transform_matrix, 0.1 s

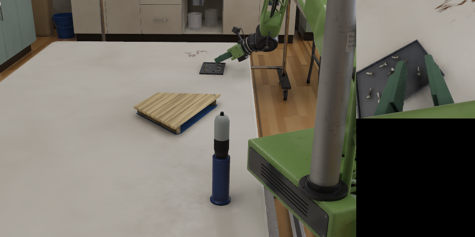R 1108 -123 787, 66 56 -50, 65 -76 1, 30. Base. Camera -717 714 1381, 86 -31 -39, -35 -94 -2
matrix: 0.372 0.653 0.659 1.108 0.332 -0.757 0.563 -0.123 0.867 0.010 -0.499 0.787; gripper: 0.030
base: 0.000 0.000 0.000

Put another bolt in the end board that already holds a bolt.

matrix: 0.384 0.637 0.668 1.108 0.317 -0.770 0.553 -0.123 0.867 0.000 -0.498 0.784
